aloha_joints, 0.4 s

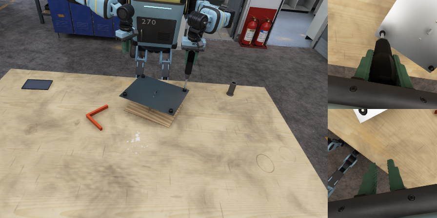R joints 132 39 -103 111 -78 83 15, 456 -162 252, 0 0 -100, 82 -58 0, 20. L joints 121 26 -86 70 94 -99 42, 602 179 293, 0 0 -100, -4 -100 0, 33. Torso joints 434. Base. Camera 1611 -17 837, -75 7 -65, 1 100 10
[2.111, 0.450, -1.503, 1.219, 1.634, -1.730, 0.736, 0.30, 2.300, 0.677, -1.806, 1.934, -1.355, 1.456, 0.261, 0.18, 0.434, 0.000, 0.000, 0.000]

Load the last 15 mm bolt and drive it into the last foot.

[2.107, 0.449, -1.504, 1.216, 1.636, -1.728, 0.733, 0.00, 2.300, 0.676, -1.805, 1.933, -1.354, 1.456, 0.261, 0.18, 0.434, 0.000, 0.000, 0.000]
